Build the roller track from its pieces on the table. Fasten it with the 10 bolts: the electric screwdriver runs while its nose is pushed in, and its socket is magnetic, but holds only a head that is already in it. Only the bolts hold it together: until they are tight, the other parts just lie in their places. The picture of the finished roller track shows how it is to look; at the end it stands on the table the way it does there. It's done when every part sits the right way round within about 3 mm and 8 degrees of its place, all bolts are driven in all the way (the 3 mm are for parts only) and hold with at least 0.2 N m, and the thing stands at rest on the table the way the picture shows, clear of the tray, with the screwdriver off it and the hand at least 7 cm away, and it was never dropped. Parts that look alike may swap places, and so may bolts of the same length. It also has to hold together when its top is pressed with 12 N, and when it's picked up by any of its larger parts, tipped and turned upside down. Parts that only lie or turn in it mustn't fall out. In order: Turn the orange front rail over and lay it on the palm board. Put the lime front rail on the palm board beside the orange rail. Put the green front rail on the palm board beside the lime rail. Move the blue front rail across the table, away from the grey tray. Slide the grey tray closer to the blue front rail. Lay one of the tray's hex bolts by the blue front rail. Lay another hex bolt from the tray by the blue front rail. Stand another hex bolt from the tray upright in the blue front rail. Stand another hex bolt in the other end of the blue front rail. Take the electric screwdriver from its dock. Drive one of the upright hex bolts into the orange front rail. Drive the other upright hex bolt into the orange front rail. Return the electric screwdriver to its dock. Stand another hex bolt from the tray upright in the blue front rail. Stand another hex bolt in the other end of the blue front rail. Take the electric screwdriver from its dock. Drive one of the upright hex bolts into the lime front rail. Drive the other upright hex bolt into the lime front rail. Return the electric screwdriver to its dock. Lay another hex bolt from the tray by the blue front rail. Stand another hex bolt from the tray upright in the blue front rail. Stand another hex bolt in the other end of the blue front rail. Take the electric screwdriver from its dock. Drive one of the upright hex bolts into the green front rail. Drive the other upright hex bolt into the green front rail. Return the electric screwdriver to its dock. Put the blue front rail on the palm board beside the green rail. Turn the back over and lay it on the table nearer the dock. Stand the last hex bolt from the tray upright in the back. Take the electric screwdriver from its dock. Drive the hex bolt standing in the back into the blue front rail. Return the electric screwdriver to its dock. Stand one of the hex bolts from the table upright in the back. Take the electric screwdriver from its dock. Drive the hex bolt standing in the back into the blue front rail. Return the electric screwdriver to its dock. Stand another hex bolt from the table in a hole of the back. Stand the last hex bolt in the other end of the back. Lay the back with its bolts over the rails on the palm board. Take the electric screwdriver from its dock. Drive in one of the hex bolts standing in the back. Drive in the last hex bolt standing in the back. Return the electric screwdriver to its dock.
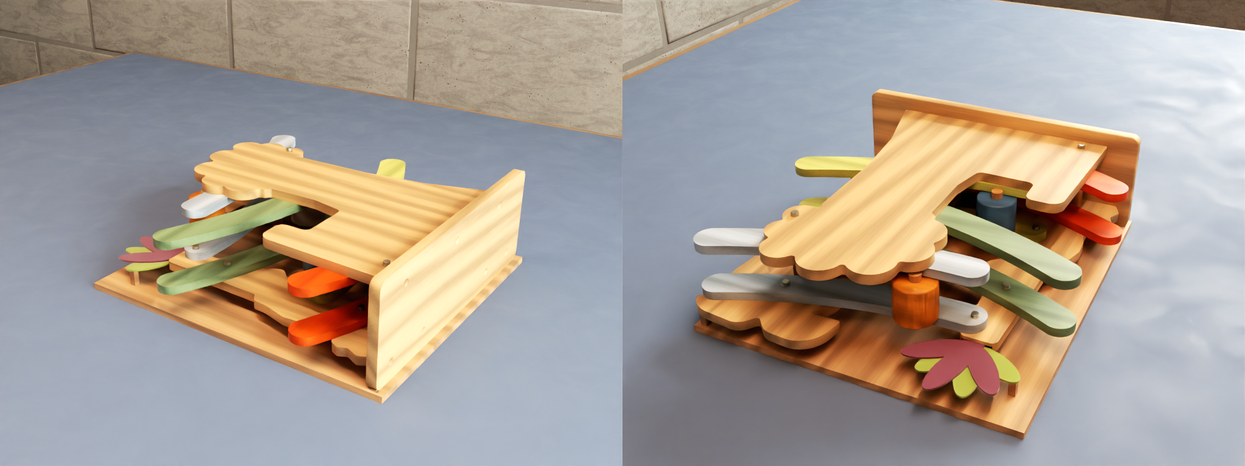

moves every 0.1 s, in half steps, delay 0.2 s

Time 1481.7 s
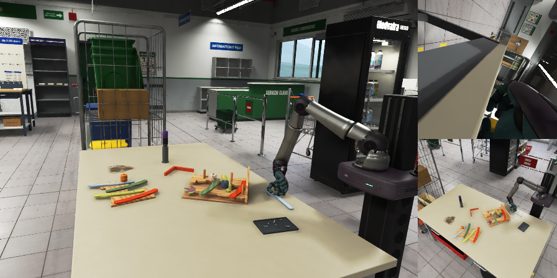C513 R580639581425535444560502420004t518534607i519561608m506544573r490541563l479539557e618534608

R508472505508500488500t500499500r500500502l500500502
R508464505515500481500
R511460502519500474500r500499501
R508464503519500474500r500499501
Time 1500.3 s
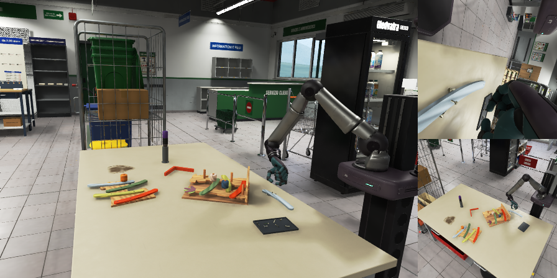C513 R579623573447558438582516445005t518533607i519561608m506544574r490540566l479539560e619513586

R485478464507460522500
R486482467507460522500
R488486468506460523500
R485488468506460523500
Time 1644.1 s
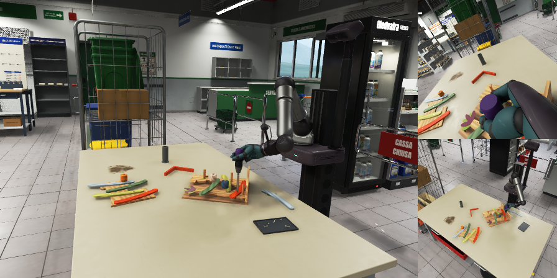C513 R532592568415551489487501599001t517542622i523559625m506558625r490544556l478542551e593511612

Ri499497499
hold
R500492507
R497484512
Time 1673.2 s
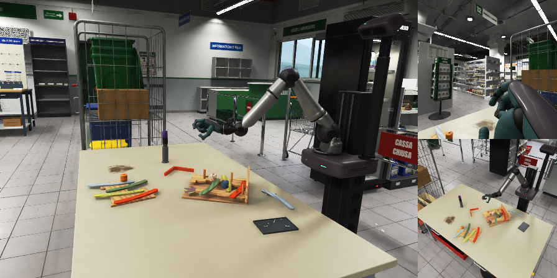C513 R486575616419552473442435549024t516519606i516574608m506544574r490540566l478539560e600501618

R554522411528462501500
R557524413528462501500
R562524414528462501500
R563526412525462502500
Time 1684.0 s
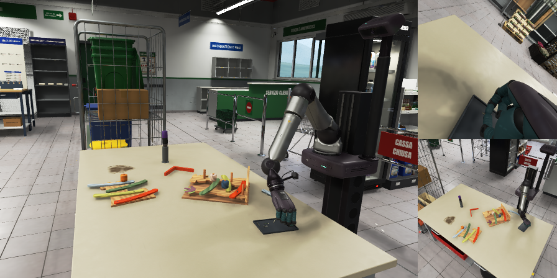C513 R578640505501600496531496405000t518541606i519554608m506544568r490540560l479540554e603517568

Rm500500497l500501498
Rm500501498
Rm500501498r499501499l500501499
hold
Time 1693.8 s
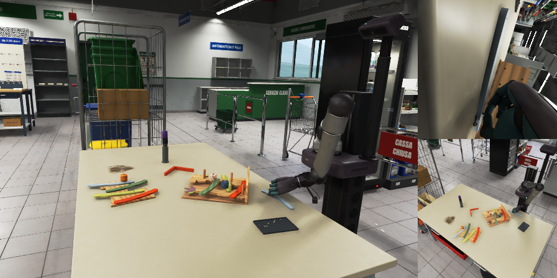C513 R580639584447547571420502439000t517541606i519554608m506545565r490542558l479541553e633526542

R501502503509500508500
R501502503512500510500
R501502503512500510500
R502500501512500510500
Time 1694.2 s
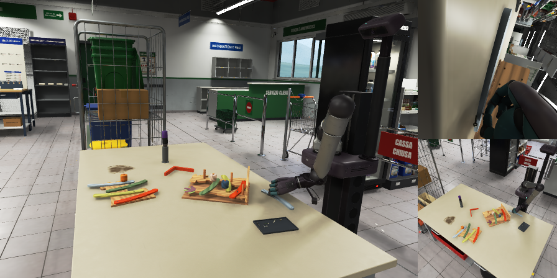C513 R580639584446543572420501440000t517541606i519554608m506545565r490542558l479541553e634530540

R501500498510500507500
R499500497507500504500
hold
R499498497
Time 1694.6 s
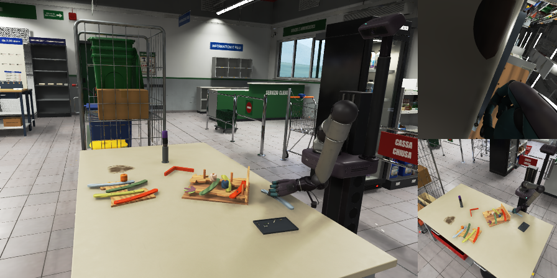C513 R580639584444535575420502440000t517541606i519554608m506545565r490542558l479541553e636533538

Rt501504498i500499500
Ri500499500
hold
Ri500498499
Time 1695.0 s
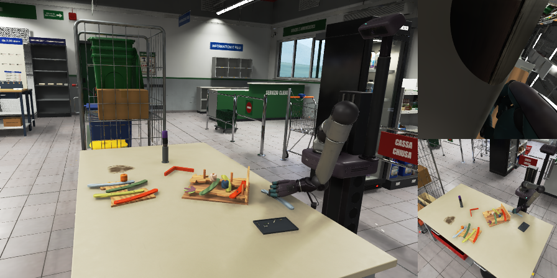C513 R579639583444534575420502440000t517541607i519552606m506545565r490542558l479541553e636533538

hold
hold
hold
hold
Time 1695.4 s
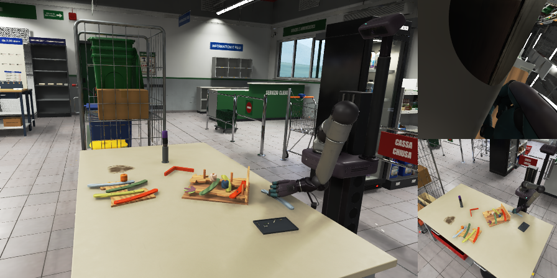C513 R579639584444535575420502440000t517541607i519552607m506545565r490542558l479541553e636533538

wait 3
R501500503
hold
Rt500502499i500499500
Rt500501500
Rt500498500i500502500
Rt500497500i500503500
hold
Rt500498500m500499503r500499503l500499502
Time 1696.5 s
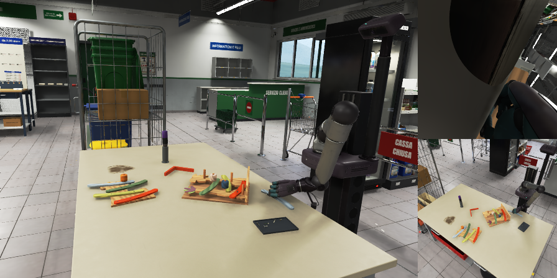C513 R579639584444535575420502440000t517541607i519553607m506545565r490542558l479541553e636533538

Ri499501501m500499505r500499505l500499504
Rt500499499m500499507r500498506l500499505
Rt500498500i499502501r500499505l500499504
hold
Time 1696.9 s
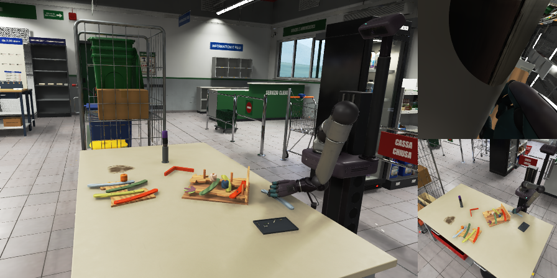C513 R579639584444535575420502440000t517538607i519555607m506544568r490541561l479540555e636533538

Rt500499500m500500502l500500502
Rl500500501
Rt500497500i499503500
Ri500503500
hold
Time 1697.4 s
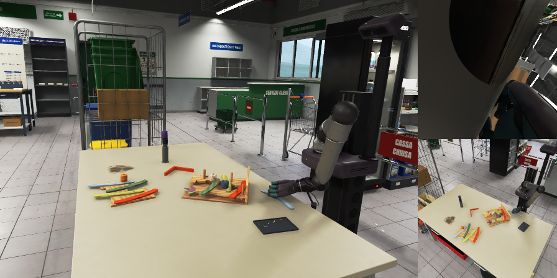C513 R579639584444535575420502440000t517536607i518558608m506543574r490540566l479539559e636533538

hold
R501496503
R502494501
R502486501497500498500
R504478498492500495500
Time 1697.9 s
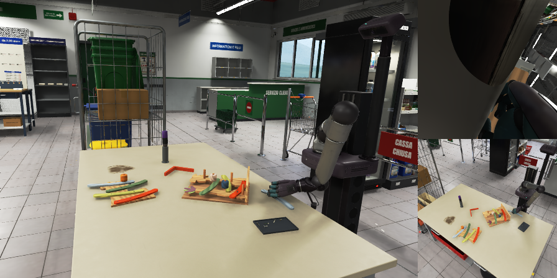C513 R579639584444535575420502440003t517534607i518560608m506543574r490540566l479539559e636533538

R505470496484500487500i500501500
R508464496476500482500
R508462496473500480500
R508468496478500483500t500499500
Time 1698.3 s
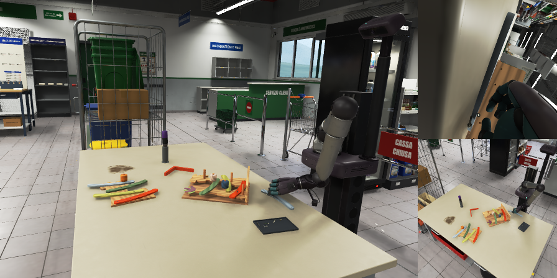C513 R580636583445539574420501440003t517534607i518560608m506543574r490540566l479539559e636527541

R507478497484500487500
hold
hold
hold
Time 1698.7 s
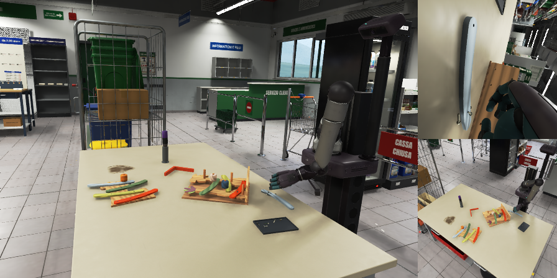C513 R581631581450555567421502439004t517533607i518561608m506543574r490540566l479539559e635512552

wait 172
R499498502498500499500
R494496498496498499500
R486492496492496497500
R475490491484492495500
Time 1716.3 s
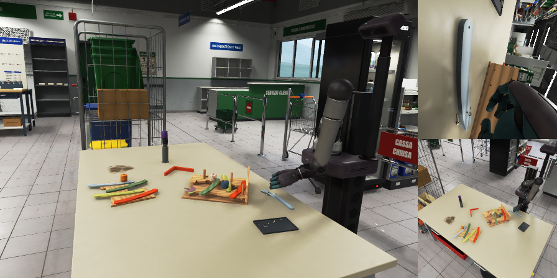C513 R581631581451556566421502439005t517533607i518561608m506543574r490540566l479539559e634512552

R464488486478490490500
R453484481471486486500
R447484479467484481500
R449486483464484479500
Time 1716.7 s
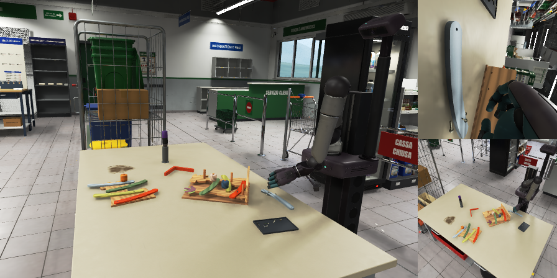C513 R576630579450564558423499436005t517533607i518561608m506543574r490540566l479539559e630507559

R457490489465484477500
R471498497466486475500
R484504506468486472500
R496510517468486469500
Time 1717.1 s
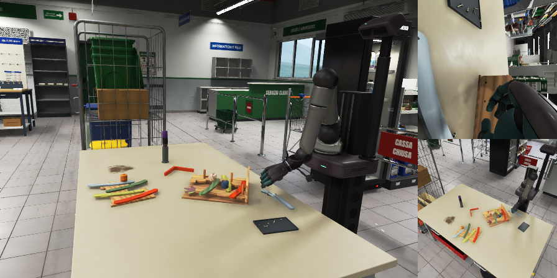C513 R568628575455580539429494430005t517533607i518561608m506543574r490540566l479539559e622499574

R506512523469486467500
R517514533470488466500
R524518537473488465500
R529524543474488464500
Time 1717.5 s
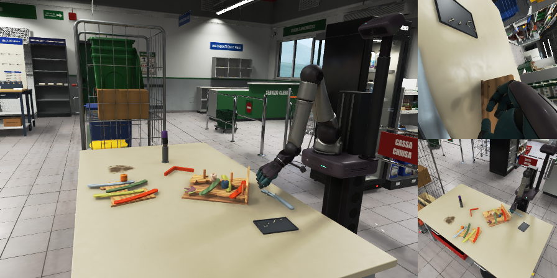C513 R568631576468592520434493425005t517533607i518561608m506543574r490540566l479539559e612497591

R531526544475488465500
R529526540480490468500
R525522531484492473500
R518518519489494481500
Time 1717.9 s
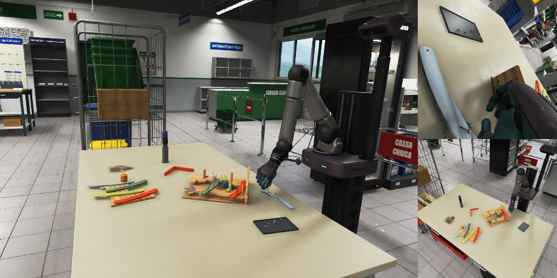C513 R572634582484599506437495422005t517533607i518561608m506543574r490540566l479539559e605497606

R512512510492496487500
hold
hold
hold
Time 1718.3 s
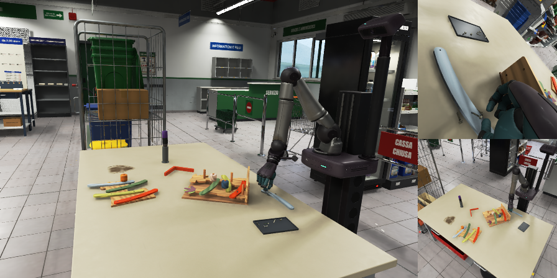C513 R576638586497600498440497420005t517533607i518561608m506543574r490540566l479539559e600501619

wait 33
R503500499
R506502499500502500500
R508506498
R511510495500504500500
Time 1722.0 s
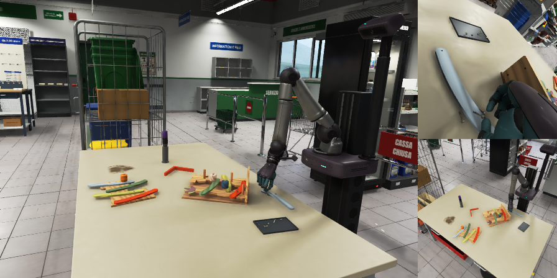C513 R577638586498600497440497420005t517533607i518561608m506543574r490540566l479539559e600501618

R511516495500506500500
R508518496
R504518498
R501512498
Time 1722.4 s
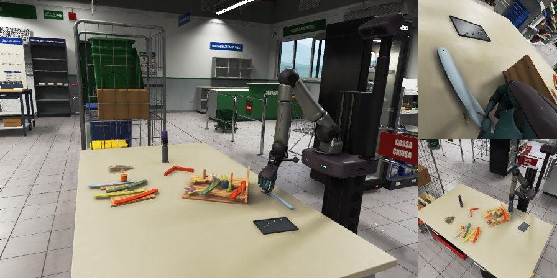C513 R578640585498600497438497422005t517533607i518561608m506543574r490540566l479539559e599502617

R501508498
hold
Rt501501500i500499500
Rt501502500
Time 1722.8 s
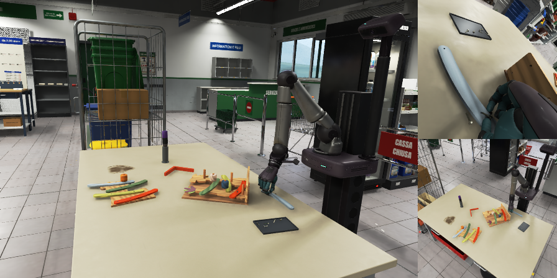C513 R578642584498600498437497422004t517533606i518561607m506543574r490540566l479539559e597504615

Rt501504499i500496499m500500498r500500498l500500498
Rt501506498i501495498m500500497r500500497
Ri501495498m500500497l501500497
Rm500500497r500500497
Rt500502500i500498500m500500497r500500497l501501497
Rm500500497
